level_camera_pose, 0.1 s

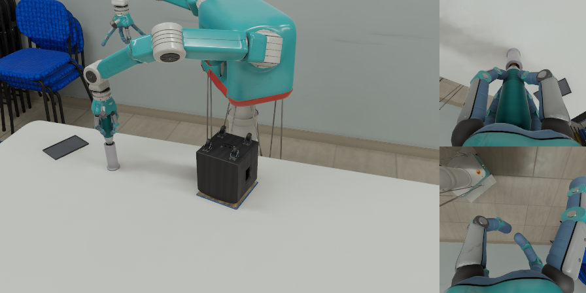R -404 633 1775, -1 100 0, -51 -1 86, 11, tips 0 -12 111, 96 0 108, 0 12 111, -94 0 110. L -397 775 1297, 0 100 -1, -54 -1 -84, 26, tips 0 20 122, 20 0 122, 0 -20 122, -21 0 122. Base. Camera 1693, -1 55 84, 100 1 0
R399658694499600500449499586011t500500500i500500500m500500500r500500500 L401694574500600499446499416026t500500500i500500500m500500500r500500500 B500500500

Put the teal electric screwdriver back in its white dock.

Ri499500501r497500497 L401694574500600499446499416011t501470479i459502464m502540466r541502466
